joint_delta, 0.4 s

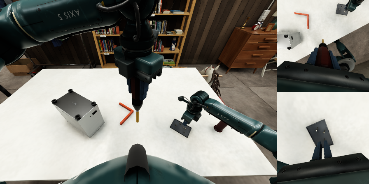R joints 37 47 -52 93 -123 87 172, 446 -282 64, 0 1 -100, 69 -72 -1, 9. L joints 106 16 -78 106 -70 101 51, 340 1 416, 0 0 -100, -68 -74 0, 34. Torso joints 458. Base. Camera 112 -1 631, 73 -1 -69, -1 -100 0

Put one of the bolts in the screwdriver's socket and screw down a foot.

R398422663480392562502501 L502499501498502502499466 B500500500
